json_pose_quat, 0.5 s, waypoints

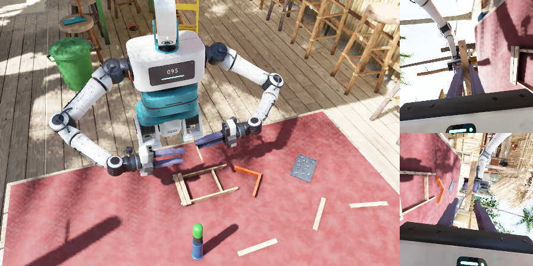R 458 -57 233, -1 99 -13, 0 13 99, 45. L 421 29 233, 0 -99 -13, 0 13 -99, 17. Base. Camera 1230 -247 1186, -66 23 -72, 32 95 1
{"right": {"position": [0.458, -0.057, 0.233], "rotation": [0.002, 0.002, -0.751, -0.660], "gripper": 0.045}, "left": {"position": [0.421, 0.029, 0.233], "rotation": [0.001, -0.002, -0.750, 0.661], "gripper": 0.017}, "base": [0.000, 0.000, 0.000]}

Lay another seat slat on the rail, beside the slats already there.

{"right": {"position": [0.465, -0.041, 0.241], "rotation": [-0.001, 0.002, -0.708, -0.707], "gripper": 0.048}, "left": {"position": [0.425, 0.010, 0.240], "rotation": [0.002, 0.000, -0.707, 0.707], "gripper": 0.000}}
